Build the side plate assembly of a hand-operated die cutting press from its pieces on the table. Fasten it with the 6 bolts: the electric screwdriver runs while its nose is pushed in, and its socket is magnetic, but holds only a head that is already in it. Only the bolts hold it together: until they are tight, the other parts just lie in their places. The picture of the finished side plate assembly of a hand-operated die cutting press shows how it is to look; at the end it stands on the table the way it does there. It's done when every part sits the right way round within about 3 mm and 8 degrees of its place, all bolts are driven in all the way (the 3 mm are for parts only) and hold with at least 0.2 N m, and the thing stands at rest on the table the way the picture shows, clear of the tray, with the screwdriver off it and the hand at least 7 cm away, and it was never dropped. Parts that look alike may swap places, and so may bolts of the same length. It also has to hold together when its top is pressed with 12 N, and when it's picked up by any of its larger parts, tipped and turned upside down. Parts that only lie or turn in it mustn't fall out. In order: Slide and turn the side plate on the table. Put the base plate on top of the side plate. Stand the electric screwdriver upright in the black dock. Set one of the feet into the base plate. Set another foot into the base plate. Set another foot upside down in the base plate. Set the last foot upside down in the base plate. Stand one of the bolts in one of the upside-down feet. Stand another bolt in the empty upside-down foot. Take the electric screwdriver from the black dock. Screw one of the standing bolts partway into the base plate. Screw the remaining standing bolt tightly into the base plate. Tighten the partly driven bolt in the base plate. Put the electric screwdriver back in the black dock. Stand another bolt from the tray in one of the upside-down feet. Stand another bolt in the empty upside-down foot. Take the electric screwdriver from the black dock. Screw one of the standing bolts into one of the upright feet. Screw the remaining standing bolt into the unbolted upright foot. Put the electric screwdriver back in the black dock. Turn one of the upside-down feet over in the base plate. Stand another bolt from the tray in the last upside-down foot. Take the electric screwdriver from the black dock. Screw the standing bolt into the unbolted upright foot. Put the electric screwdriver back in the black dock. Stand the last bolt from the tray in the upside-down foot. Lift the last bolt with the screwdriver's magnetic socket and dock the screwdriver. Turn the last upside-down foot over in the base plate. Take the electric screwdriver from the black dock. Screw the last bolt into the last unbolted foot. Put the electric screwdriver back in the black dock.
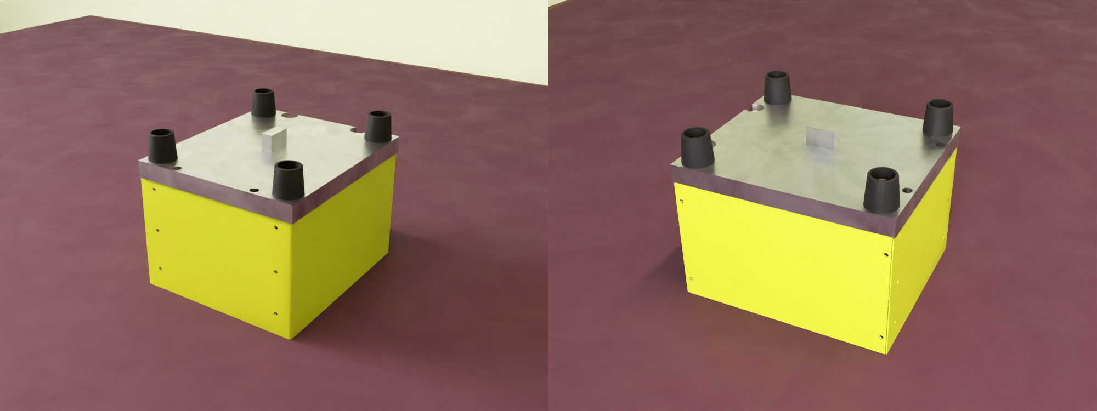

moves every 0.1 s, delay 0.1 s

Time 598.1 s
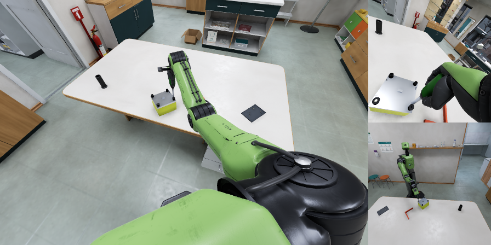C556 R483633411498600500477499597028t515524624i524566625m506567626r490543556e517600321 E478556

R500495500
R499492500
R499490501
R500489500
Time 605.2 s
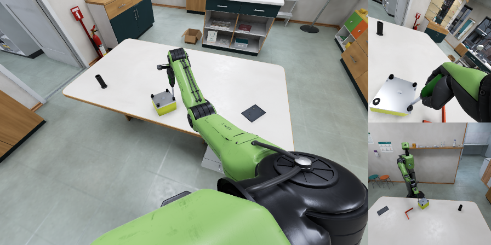C556 R483630411498600501476499597028t515524624i524566625m506567626r490543556e517599321 E478556

hold
R500498499
R500497499
hold
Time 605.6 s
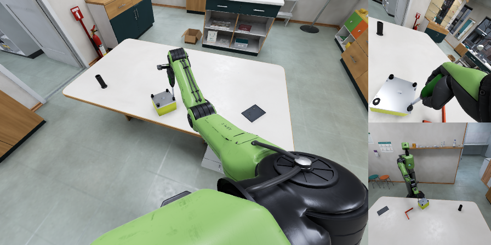C556 R483630411498600501476499597028t515524624i524566625m506567626r490543556e517599321 E478556

hold
R501499500
R501500500
R500501500t503531489
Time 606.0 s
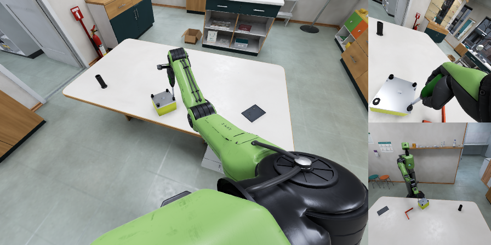C556 R483630411499600501476499597028t515524624i524566625m506567626r490543556e517599321 E478556

R500501499
R500501499
R500502499
hold
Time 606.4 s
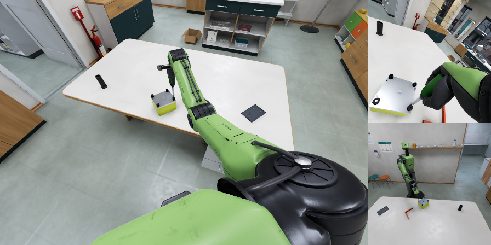C556 R483631411498600501476499597028t515524624i524566625m506567626r490543556e517599321 E478556

hold
Rt504532489
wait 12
R500501500
R500499500
R500498500
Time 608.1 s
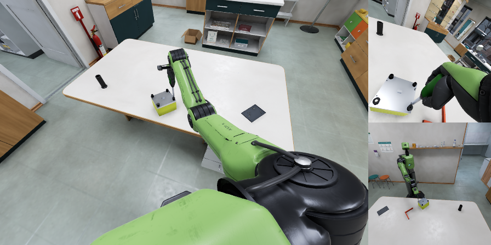C556 R483630411499600501476499597028t515524624i524566625m506567626r490543556e517600321 E478556

R500498501
hold
R500498501
hold
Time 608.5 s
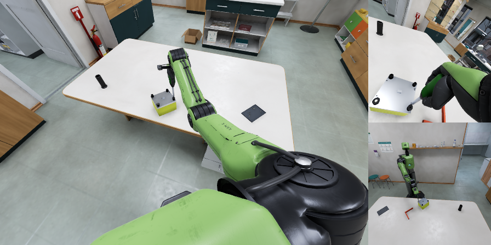C556 R483630411499600501476499597028t515524624i524566625m506567626r490543556e517599321 E478556

R499498500
R499498499
hold
R499498498
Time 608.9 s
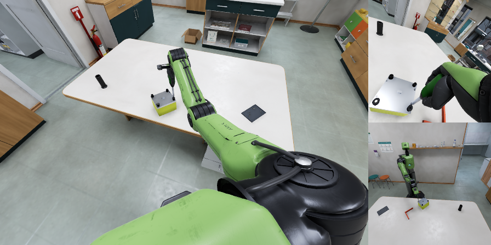C556 R483630411499600501476499597028t515524624i524566625m506567626r490543556e517599321 E478556

R500498498
R501499498
hold
R501498499
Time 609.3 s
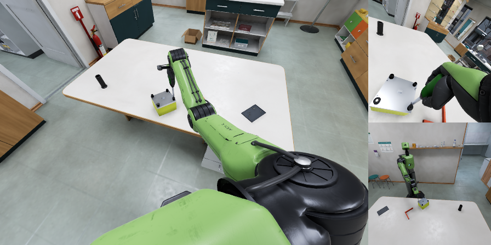C556 R483630410499600501476499597028t515524624i524566625m506567626r490543556e517600321 E478556

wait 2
R500498500
hold
R500498501
hold
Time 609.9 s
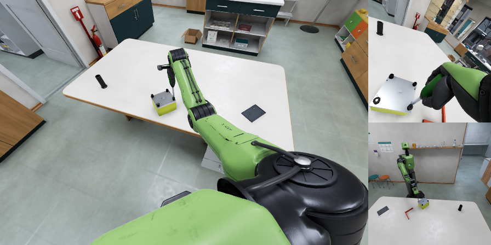C556 R483630411499600501476499597028t515524624i524566625m506567626r490543556e517600321 E478556

R499498500
R499499499
R499501500
R500502500
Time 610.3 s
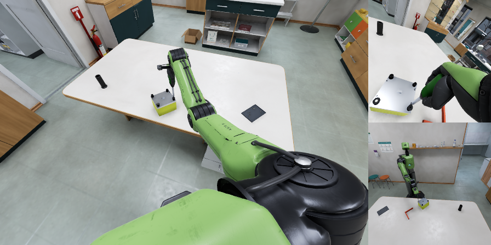C556 R483630411499600501476499597028t515524624i524566625m506567626r490543556e517599321 E478556

hold
hold
hold
hold
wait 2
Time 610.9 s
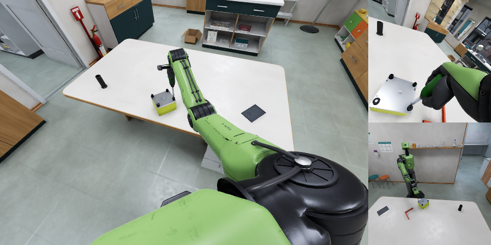C556 R483631411499600501476499597028t515524624i524566625m506567626r490543556e517599321 E478556

hold
hold
Rt504532489
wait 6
R500500500
R499497500
R499496500
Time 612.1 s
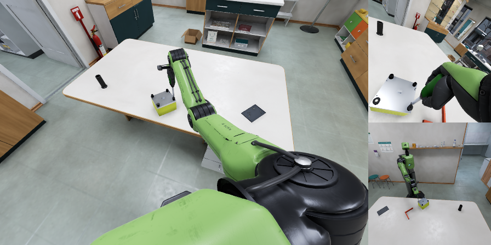C556 R483630411499600501476499597028t515524624i524566625m506567626r490543556e517599321 E478556

R499496499
R500496497
R500498497
R499499499
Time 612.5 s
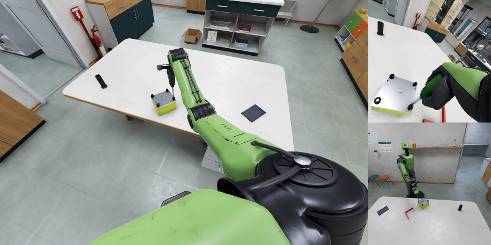C556 R483630410499600501475499597028t515524624i524566625m506567626r490543556e517600321 E478556

hold
R499499501
R499498500
R499498499
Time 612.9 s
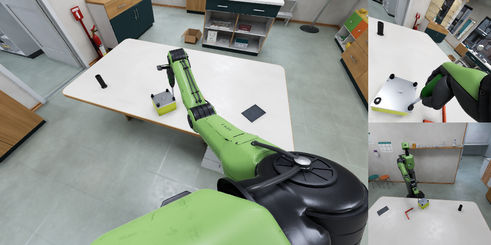C556 R482630410498600501475499597028t515524624i524566625m506567626r490543556e517600320 E478556

R499498498
R500498498
R501498498
hold
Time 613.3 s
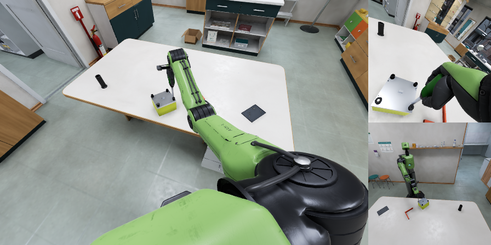C556 R482630410498600501475499597028t515524624i524566625m506567626r490543556e516600320 E478556

hold
R501498500
hold
R501499501m500485494
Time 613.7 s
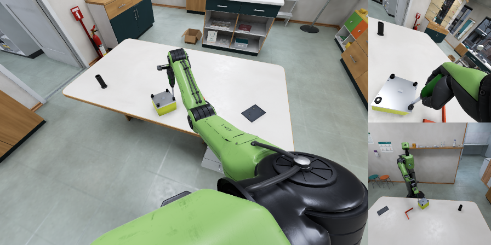C556 R483630410498600501475499597028t515524624i524566625m506567626r490543556e517600320 E478556

hold
hold
R499498500
hold
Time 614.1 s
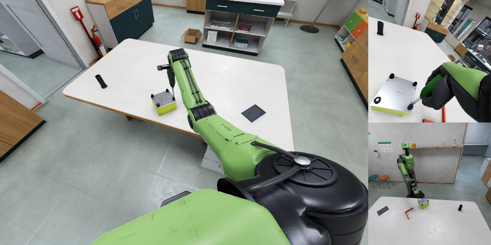C556 R483630410499600501476499597028t515524624i524566625m506567626r490543556e517600320 E478556

R499498500
hold
R499498499
R500498498
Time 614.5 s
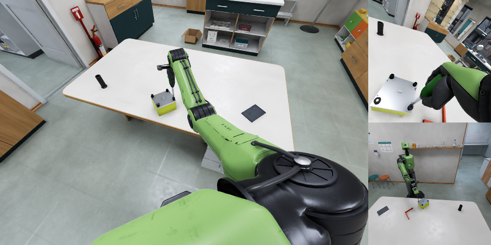C556 R483630410498600501475499597028t515524624i524566625m506567626r490543556e517600321 E478556

R500500498
R500501499
hold
hold
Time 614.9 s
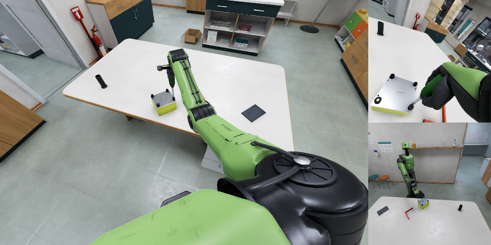C556 R483630410498600501475499597028t515524624i524566625m506567626r490543556e517600320 E478556

R500500500
hold
hold
hold
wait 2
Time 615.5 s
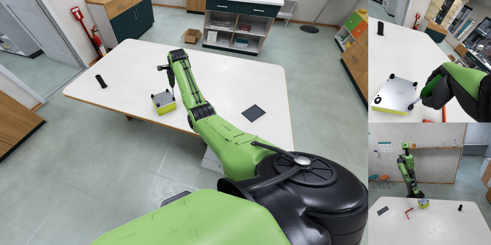C556 R483630410498600501475499597028t515524624i524566625m506567626r490543556e517600320 E478556

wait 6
R500499500
R500496500
R500495500
R500495501t504532488
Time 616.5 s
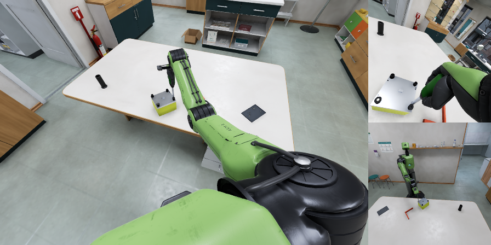C556 R483630410499600501475499597028t515524624i524566625m506567626r490543556e517600320 E478556

R501497501
R500499500
R500500500
R499500499
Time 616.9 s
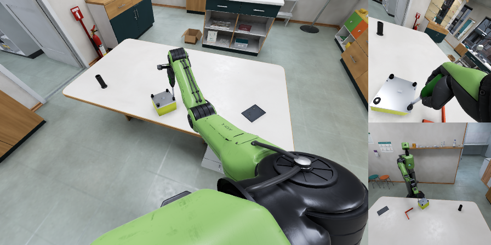C556 R483630410499600501476499597028t516524624i524566625m506567626r490543556e517600321 E478556

hold
hold
R500498499
hold
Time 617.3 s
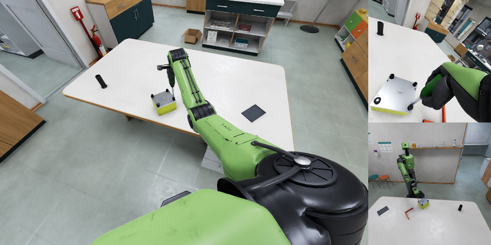C556 R483630410498600501476499597028t516524624i524566625m506567626r490543556e517600320 E478556

hold
R501499500
hold
hold
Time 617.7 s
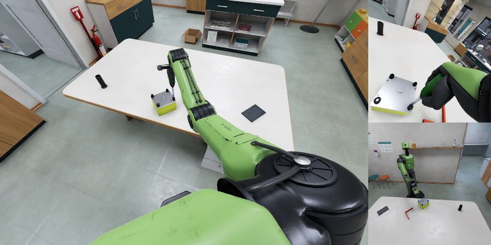C556 R483630410499600501476499597028t516524624i524566625m506567626r490543556e517600320 E478556

R500498501
hold
hold
hold
